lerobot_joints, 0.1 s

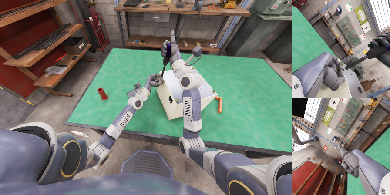R joints -10 29 -4 104 30 -38 74, 585 15 1146, 35 92 15, 93 -36 3, 0, tips 65 95 80, 21 41 76, 5 35 69, -11 33 67, -29 46 75. L joints 20 12 -47 90 49 -5 54, 568 -38 954, 38 -92 10, -92 -38 1, 0, tips 17 -40 106, 19 -51 107, 7 -44 66, -10 -42 59, -22 -41 53. Torso joints 530. Base. Camera 105 10 1381, 57 7 -82, 13 -99 0
{"right_j1.pos": -9.8, "right_j2.pos": 29.2, "right_j3.pos": -4.3, "right_j4.pos": 103.9, "right_j5.pos": 30.0, "right_j6.pos": -37.6, "right_j7.pos": 74.1, "right_grip.pos": 0, "right_thumb_x.pos": 65.5, "right_thumb_y.pos": 95.1, "right_thumb_z.pos": 79.6, "right_index_x.pos": 21.3, "right_index_y.pos": 40.7, "right_index_z.pos": 75.5, "right_middle_x.pos": 5.1, "right_middle_y.pos": 35.1, "right_middle_z.pos": 69.5, "right_ring_x.pos": -10.9, "right_ring_y.pos": 33.0, "right_ring_z.pos": 67.3, "right_little_x.pos": -28.8, "right_little_y.pos": 45.5, "right_little_z.pos": 75.1, "left_j1.pos": 20.4, "left_j2.pos": 12.1, "left_j3.pos": -46.5, "left_j4.pos": 90.5, "left_j5.pos": 48.7, "left_j6.pos": -5.3, "left_j7.pos": 54.2, "left_grip.pos": 0, "left_thumb_x.pos": 17.4, "left_thumb_y.pos": -40.2, "left_thumb_z.pos": 106.0, "left_index_x.pos": 19.4, "left_index_y.pos": -50.8, "left_index_z.pos": 106.7, "left_middle_x.pos": 6.8, "left_middle_y.pos": -43.8, "left_middle_z.pos": 65.6, "left_ring_x.pos": -10.5, "left_ring_y.pos": -42.1, "left_ring_z.pos": 58.5, "left_little_x.pos": -21.8, "left_little_y.pos": -41.2, "left_little_z.pos": 53.0, "t1.pos": 529.7, "forward.pos": 0.0, "left.pos": 0.0, "turn_left.pos": 0.0}

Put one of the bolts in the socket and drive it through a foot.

{"right_j1.pos": -9.5, "right_j2.pos": 29.0, "right_j3.pos": -4.4, "right_j4.pos": 103.6, "right_j5.pos": 30.5, "right_j6.pos": -37.4, "right_j7.pos": 73.5, "right_grip.pos": 0, "right_thumb_x.pos": 64.5, "right_thumb_y.pos": 95.6, "right_thumb_z.pos": 79.3, "right_index_x.pos": 21.4, "right_index_y.pos": 40.5, "right_index_z.pos": 72.7, "right_middle_x.pos": 5.0, "right_middle_y.pos": 36.9, "right_middle_z.pos": 66.0, "right_ring_x.pos": -10.9, "right_ring_y.pos": 34.2, "right_ring_z.pos": 63.6, "right_little_x.pos": -28.9, "right_little_y.pos": 45.1, "right_little_z.pos": 73.7, "left_j1.pos": 20.1, "left_j2.pos": 12.3, "left_j3.pos": -46.5, "left_j4.pos": 90.2, "left_j5.pos": 48.6, "left_j6.pos": -5.1, "left_j7.pos": 54.3, "left_grip.pos": 0, "left_thumb_x.pos": 17.6, "left_thumb_y.pos": -43.2, "left_thumb_z.pos": 104.1, "left_index_x.pos": 20.2, "left_index_y.pos": -47.7, "left_index_z.pos": 104.9, "left_middle_x.pos": 6.7, "left_middle_y.pos": -43.8, "left_middle_z.pos": 65.6, "left_ring_x.pos": -10.6, "left_ring_y.pos": -42.3, "left_ring_z.pos": 58.4, "left_little_x.pos": -21.5, "left_little_y.pos": -40.7, "left_little_z.pos": 53.2, "t1.pos": 529.8, "forward.pos": 0.0, "left.pos": 0.2, "turn_left.pos": 0.0}
